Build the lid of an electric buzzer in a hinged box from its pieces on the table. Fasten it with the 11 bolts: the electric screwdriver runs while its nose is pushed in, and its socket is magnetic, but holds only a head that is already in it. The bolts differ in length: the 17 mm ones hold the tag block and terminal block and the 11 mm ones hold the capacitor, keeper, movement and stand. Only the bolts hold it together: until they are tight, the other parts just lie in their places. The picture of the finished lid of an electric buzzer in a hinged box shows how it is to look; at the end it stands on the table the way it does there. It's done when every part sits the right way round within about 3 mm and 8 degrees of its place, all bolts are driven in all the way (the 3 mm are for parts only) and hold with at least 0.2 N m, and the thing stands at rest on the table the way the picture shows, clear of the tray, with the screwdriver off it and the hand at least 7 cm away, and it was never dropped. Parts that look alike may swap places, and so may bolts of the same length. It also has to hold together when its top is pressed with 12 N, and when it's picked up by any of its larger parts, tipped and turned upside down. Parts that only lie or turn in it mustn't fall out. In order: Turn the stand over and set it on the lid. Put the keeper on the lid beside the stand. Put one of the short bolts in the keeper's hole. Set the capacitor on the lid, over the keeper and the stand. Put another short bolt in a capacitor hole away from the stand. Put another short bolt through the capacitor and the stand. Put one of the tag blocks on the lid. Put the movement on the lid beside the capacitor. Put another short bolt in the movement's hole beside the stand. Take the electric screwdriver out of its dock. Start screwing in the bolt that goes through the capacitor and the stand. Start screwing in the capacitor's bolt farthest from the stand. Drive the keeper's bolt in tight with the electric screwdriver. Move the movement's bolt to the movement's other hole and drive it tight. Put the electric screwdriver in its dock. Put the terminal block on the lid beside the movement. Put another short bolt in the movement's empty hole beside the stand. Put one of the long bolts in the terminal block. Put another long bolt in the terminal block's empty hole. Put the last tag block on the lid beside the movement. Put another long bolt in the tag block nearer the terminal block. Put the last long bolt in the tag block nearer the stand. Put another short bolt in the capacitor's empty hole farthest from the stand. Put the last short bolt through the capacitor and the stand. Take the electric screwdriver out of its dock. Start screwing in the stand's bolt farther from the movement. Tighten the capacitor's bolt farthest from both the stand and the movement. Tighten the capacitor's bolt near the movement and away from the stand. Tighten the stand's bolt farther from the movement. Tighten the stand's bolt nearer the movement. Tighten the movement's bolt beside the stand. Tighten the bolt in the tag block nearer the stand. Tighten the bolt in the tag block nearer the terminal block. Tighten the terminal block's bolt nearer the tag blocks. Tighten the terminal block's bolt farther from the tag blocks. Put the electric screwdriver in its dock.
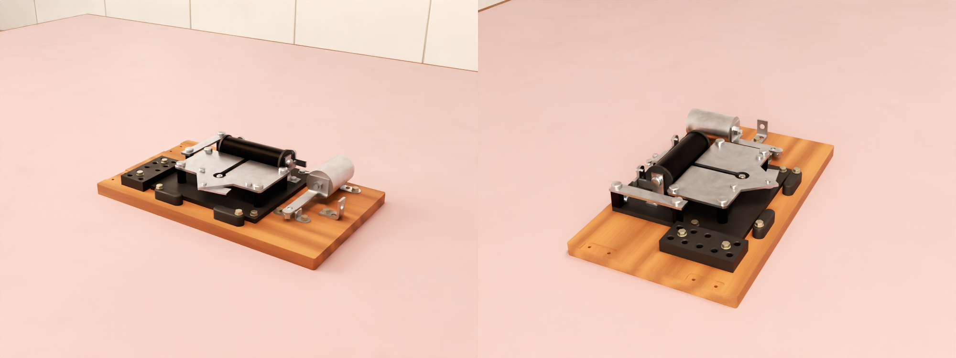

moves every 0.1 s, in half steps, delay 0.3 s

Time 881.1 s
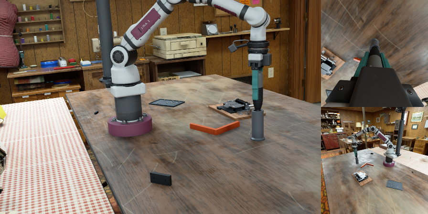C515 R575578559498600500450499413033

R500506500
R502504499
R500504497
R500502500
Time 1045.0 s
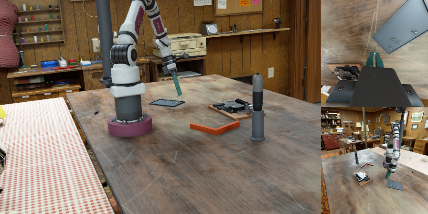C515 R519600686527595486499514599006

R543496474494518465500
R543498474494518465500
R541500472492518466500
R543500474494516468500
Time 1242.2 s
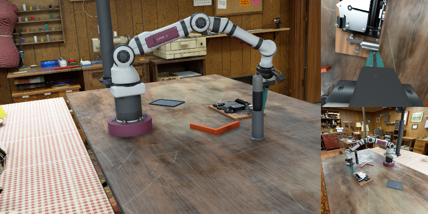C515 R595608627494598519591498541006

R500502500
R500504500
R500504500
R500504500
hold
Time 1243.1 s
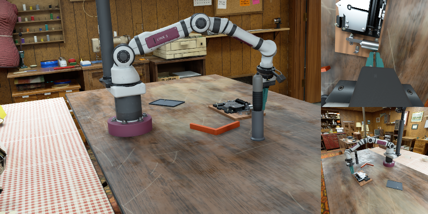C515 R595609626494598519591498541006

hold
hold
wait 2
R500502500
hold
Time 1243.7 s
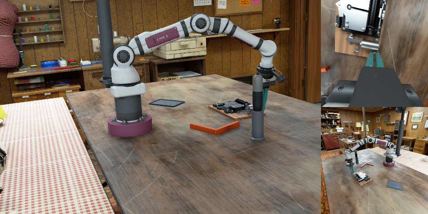C515 R595609626494598519591498541006

hold
hold
hold
hold
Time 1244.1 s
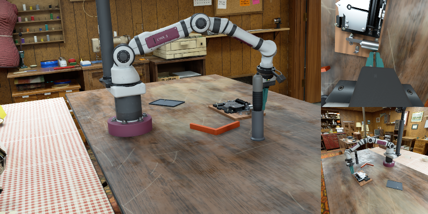C515 R595609626494598519591498541006

hold
hold
hold
hold
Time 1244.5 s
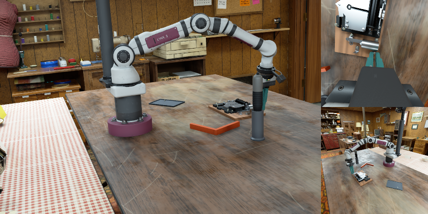C515 R595609626494598519591498541006

hold
hold
hold
hold
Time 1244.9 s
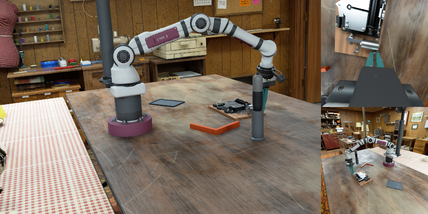C515 R595609626494598519591498541006

hold
hold
hold
hold
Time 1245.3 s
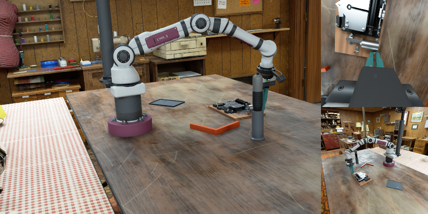C515 R595609626494598519591498541006

hold
hold
hold
hold
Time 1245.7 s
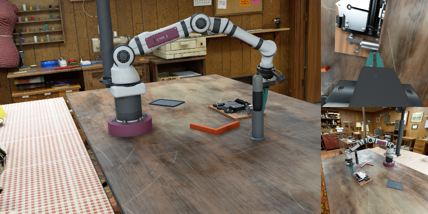C515 R595609626494598519591498541006

hold
hold
hold
hold
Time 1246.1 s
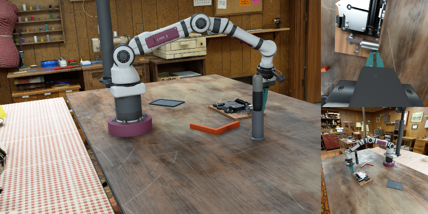C515 R595609626494598519591498541006

hold
hold
hold
hold
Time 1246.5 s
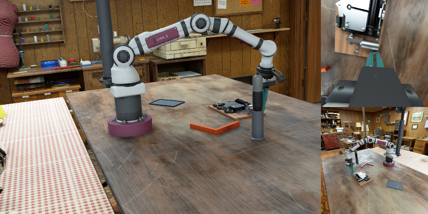C515 R595609626494598519591498541006

hold
hold
hold
hold
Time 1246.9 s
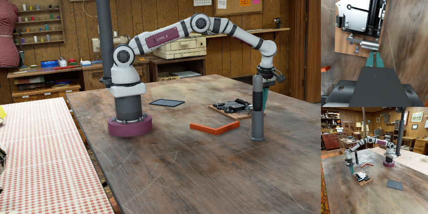C515 R595609626494598519591498541006

hold
hold
hold
hold
hold
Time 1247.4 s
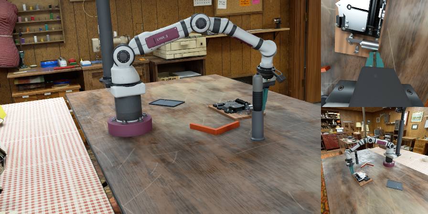C515 R595609626494598519591498541006

hold
hold
hold
hold
hold
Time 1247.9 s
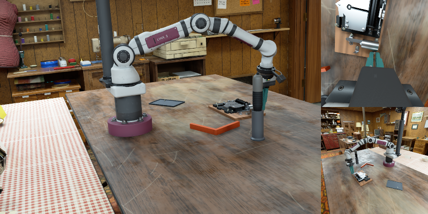C515 R595609626494598519591498541006

hold
hold
hold
hold
hold
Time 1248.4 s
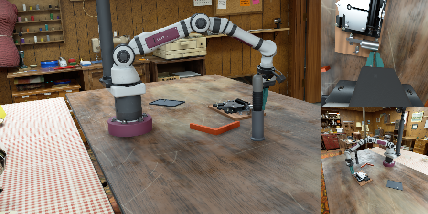C515 R595609626494598519591498541006

hold
hold
hold
hold
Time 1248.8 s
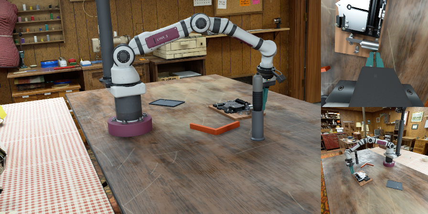C515 R595609626494598519591498541006

hold
hold
hold
hold
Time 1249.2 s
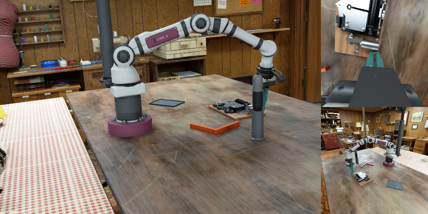C515 R595609626494598519591498541006

hold
hold
hold
hold
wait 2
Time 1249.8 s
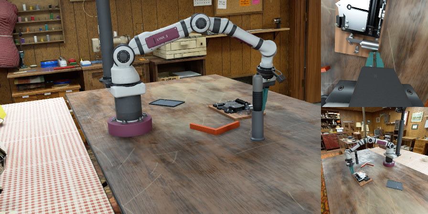C515 R595609626494598519591498541006

hold
hold
hold
hold
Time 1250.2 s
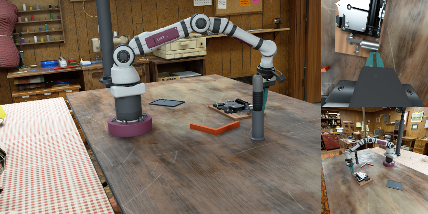C515 R595609626494598519591498541006

hold
hold
hold
hold
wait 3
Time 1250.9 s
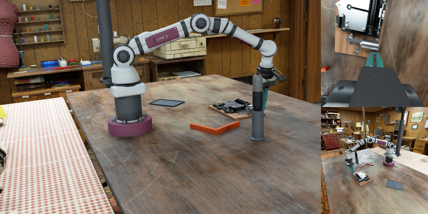C515 R595609626494598519591498541006

hold
hold
hold
hold
hold
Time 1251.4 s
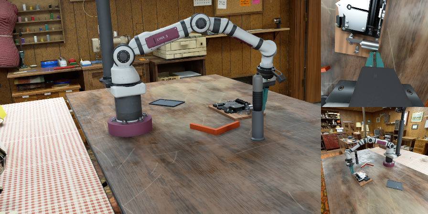C515 R595609626494598519591498541006

hold
hold
hold
hold
hold
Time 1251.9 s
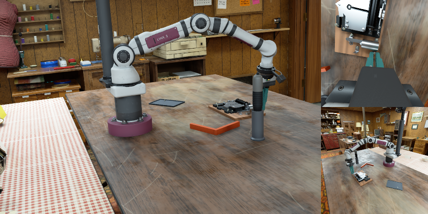C515 R595609626494598519591498541006

hold
hold
hold
hold
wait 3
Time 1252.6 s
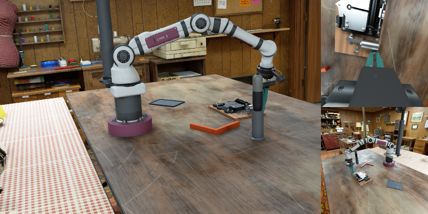C515 R595609626494598519591498541006

hold
hold
hold
hold
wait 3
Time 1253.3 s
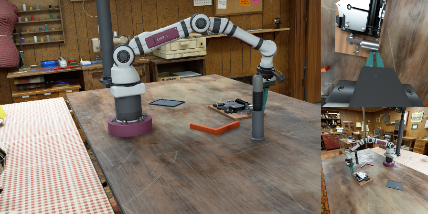C515 R595609626494598519591498541006

hold
hold
hold
hold
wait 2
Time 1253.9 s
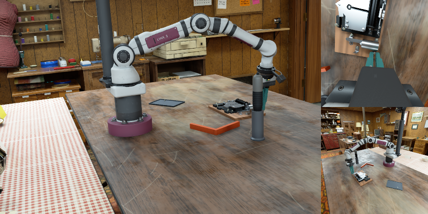C515 R595609626494598519591498541006

hold
hold
hold
hold
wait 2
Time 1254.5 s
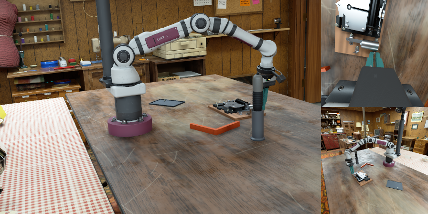C515 R595609626494598519591498541006

hold
hold
hold
hold
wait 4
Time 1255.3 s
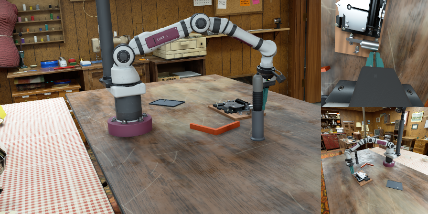C515 R595609626494598519591498541006

hold
hold
hold
hold
hold
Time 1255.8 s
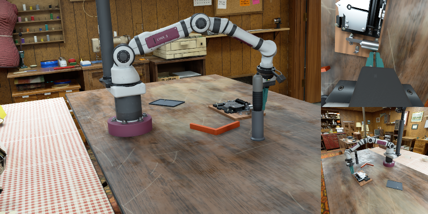C515 R595609626494598519591498541006

hold
hold
hold
hold
hold
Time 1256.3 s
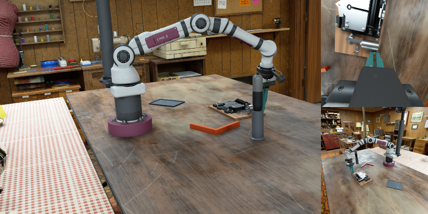C515 R595609626494598519591498541006

hold
hold
hold
hold
hold
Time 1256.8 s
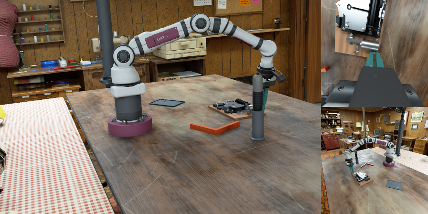C515 R595609626494598519591498541006

hold
R498500501
R498498501
R498496501
R498496504
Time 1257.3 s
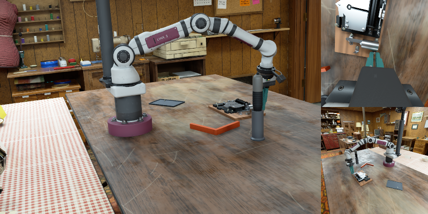C515 R595609626494598519591498541006

hold
hold
R500502500
R500504500
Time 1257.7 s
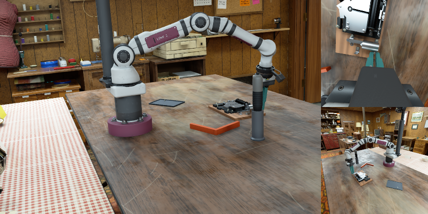C515 R594608627494598519591498541006

R500506500
hold
hold
hold
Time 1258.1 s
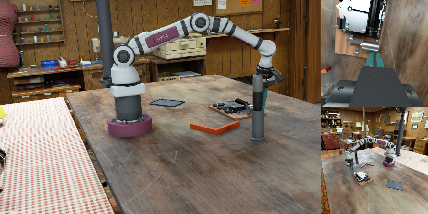C515 R594609627494598519591498541006

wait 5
R500504500
R500506500
R500506500
R500506500
hold
